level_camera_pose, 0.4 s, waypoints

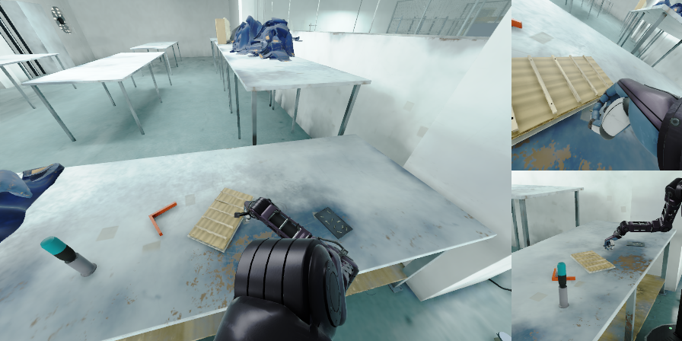R -44 648 469, -22 98 -3, -14 0 99, 0, tips 15 32 90, 16 43 92, 6 37 59, -8 34 52, -18 33 47. Base. Head -70 39. Camera 713, 0 63 77, 100 0 0
R489662367478598497486500599000t500500500i500500500m500500500r500500500l500500500 B500500500 E500500

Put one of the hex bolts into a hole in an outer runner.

Rt500501499i500499499 B536525522
